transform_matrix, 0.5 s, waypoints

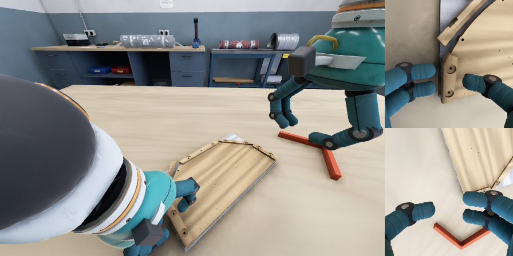R 381 -172 152, 0 0 -100, 92 39 0, 30, tips 0 -24 130, 12 23 130, -12 23 131. L 286 43 24, 21 -25 -95, 61 -72 32, 29, tips 0 24 130, 12 -23 131, -12 -23 130. Base. Head 3 36. Camera 196 4 292, 81 4 -59, 5 -100 0
right matrix: -0.392 0.920 -0.001 0.381 0.920 0.392 0.003 -0.172 0.003 0.000 -1.000 0.152; gripper: 0.030; thumb: 0.000 -0.024 0.130; index: 0.012 0.023 0.130; middle: -0.012 0.023 0.131
left matrix: 0.764 0.609 0.210 0.286 0.645 -0.724 -0.246 0.043 0.002 0.323 -0.946 0.024; gripper: 0.029; thumb: 0.000 0.024 0.130; index: 0.012 -0.023 0.131; middle: -0.012 -0.023 0.130
base: 0.000 0.000 0.000
head: 0.051 0.629

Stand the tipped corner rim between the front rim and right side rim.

right matrix: -0.393 0.920 0.001 0.381 0.920 0.393 0.003 -0.172 0.002 0.002 -1.000 0.152; middle: -0.012 0.023 0.130
left matrix: 0.408 0.896 0.173 0.298 0.906 -0.374 -0.201 0.051 -0.115 0.239 -0.964 0.070; gripper: 0.030
head: 0.049 0.629
